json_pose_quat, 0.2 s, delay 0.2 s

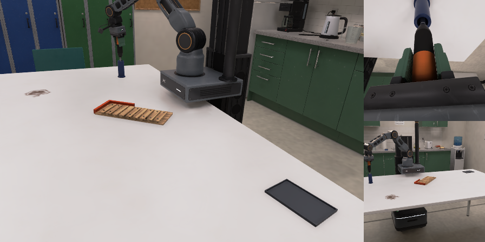R 288 -475 205, -15 -5 -99, 29 -96 1, 33. Base. Camera 726 1208 469, -42 -81 -41, -89 45 3
{"arm": {"position": [0.288, -0.475, 0.205], "rotation": [0.014, 0.986, 0.144, -0.077], "gripper": 0.033}, "base": [0.000, 0.000, 0.000]}

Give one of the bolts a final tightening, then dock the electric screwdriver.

{"arm": {"position": [0.288, -0.475, 0.271], "rotation": [0.013, 0.986, 0.145, -0.077], "gripper": 0.000}}
